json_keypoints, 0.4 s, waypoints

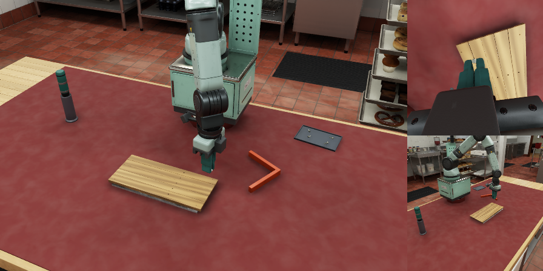R 380 137 93, -1 -3 -100, 99 -14 -1, 6. Camera 1157 458 811, -74 -32 -59, -39 92 -1
{"arm": {"points": [381.2, 141.2, 213.0, 366.9, 138.9, 93.2, 392.7, 135.3, 93.0]}}

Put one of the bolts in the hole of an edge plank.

{"arm": {"points": [450.9, 31.1, 203.1, 440.5, 55.0, 85.6, 460.7, 54.6, 85.4]}}
